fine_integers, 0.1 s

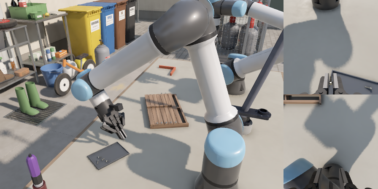R 220 -331 1023, -1 0 -100, 45 -89 0, 30. L 463 339 847, -63 16 -76, 26 96 -1, 6. Camera 72 1046 1454, 34 -82 -47, -93 -38 -2
21950,-33059,102292,-30549,-7195,112,3000,46330,33921,84672,-3282,-24173,-1049,609

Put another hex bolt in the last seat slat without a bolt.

21949,-33055,102302,-30546,-7192,93,3000,45518,32052,85120,-4726,-25175,-1351,26
